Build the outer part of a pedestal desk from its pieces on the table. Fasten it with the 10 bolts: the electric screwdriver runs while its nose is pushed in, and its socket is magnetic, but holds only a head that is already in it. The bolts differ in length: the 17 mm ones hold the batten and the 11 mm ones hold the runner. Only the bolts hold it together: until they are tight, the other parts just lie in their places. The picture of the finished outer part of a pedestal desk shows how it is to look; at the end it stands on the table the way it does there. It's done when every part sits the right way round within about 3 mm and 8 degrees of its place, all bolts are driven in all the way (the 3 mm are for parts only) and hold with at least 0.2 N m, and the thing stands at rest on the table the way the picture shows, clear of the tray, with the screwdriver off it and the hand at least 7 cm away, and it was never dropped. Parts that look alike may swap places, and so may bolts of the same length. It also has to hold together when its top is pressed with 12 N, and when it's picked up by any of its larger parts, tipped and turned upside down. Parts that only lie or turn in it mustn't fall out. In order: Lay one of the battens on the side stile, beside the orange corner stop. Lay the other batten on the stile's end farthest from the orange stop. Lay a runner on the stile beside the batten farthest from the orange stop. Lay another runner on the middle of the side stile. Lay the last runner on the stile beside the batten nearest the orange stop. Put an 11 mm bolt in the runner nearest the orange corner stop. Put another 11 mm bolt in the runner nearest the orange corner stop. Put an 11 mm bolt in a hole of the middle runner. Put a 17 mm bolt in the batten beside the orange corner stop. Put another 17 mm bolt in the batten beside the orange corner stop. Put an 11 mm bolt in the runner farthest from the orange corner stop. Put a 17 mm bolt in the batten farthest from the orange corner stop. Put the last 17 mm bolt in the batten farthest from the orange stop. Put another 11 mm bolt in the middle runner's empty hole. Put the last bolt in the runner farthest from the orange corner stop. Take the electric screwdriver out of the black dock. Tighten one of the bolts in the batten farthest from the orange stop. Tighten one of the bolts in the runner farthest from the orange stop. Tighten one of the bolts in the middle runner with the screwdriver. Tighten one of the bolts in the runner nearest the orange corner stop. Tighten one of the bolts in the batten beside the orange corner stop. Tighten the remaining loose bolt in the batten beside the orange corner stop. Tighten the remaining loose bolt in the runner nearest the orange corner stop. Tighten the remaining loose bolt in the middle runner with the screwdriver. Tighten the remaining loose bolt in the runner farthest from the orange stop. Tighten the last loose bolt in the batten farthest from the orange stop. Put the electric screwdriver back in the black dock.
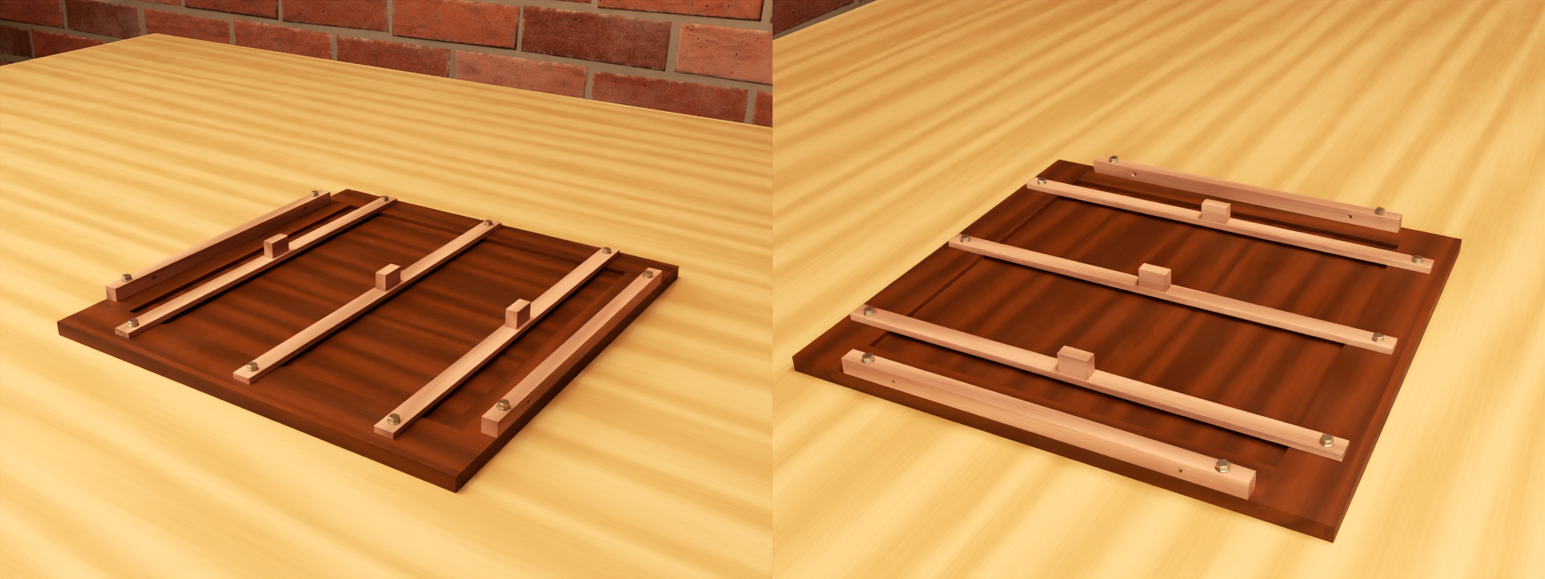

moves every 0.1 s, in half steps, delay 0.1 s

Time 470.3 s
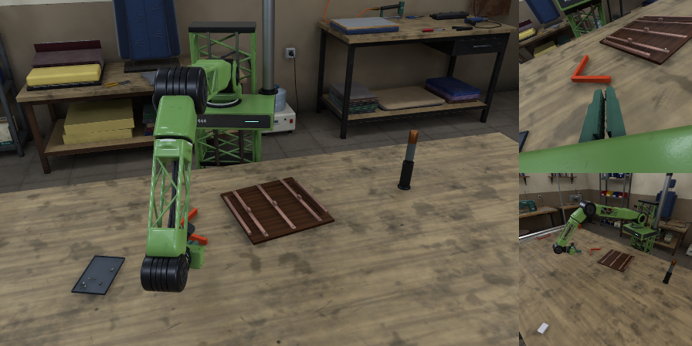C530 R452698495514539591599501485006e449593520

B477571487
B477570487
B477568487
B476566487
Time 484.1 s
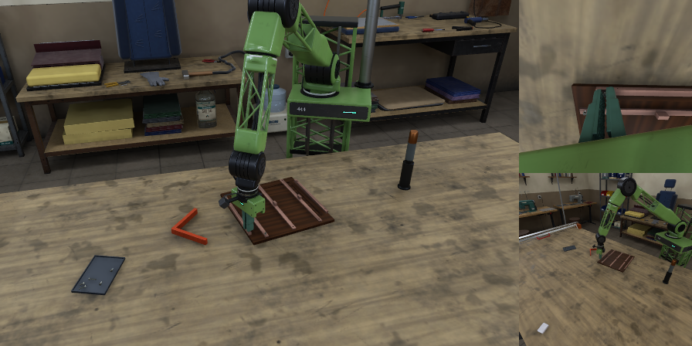C530 R487715526499600499437500577006e507549575

hold
R500506500
hold
hold
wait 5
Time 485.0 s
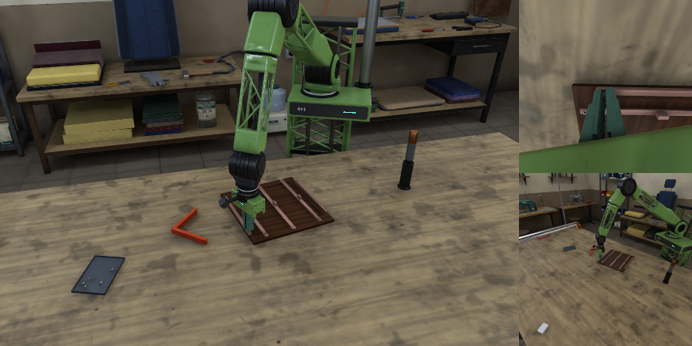C530 R487716526499600499436500577006e507549575

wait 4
R500506500500504500500
R500504500500512500500
R500504500500524500500
R500506500500542500500
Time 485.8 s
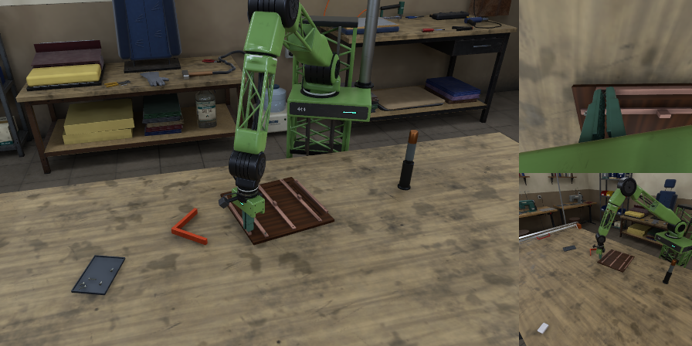C530 R487716526499600499441500581006e507549575

R500506500500556500500
R500506500500568500500
R500506500499574498500
R500506500499576498500
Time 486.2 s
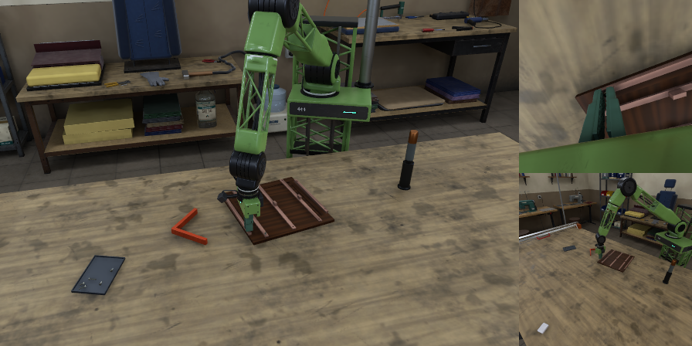C530 R487716526498600500480500598006e507549575

R500506500500576500500
R500506500502576499500
R500506500502576499500
R500506500500578500500
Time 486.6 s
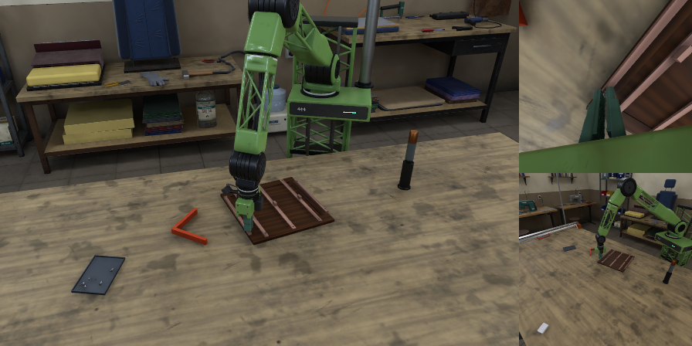C530 R487716526499600500534500594006e507549575

R500506500500578500500
R500506500499576498500
R500506500499576498500
R500506500500576500500
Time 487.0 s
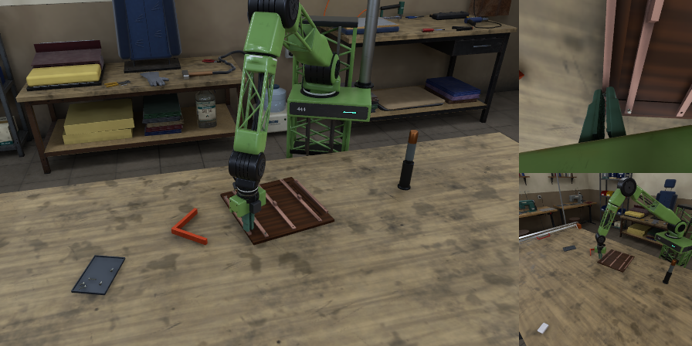C530 R486716526499600501579500561006e507549575

R500506500500576500500
R500506500499576498500
R500504500499576498500
R500504500502576499500
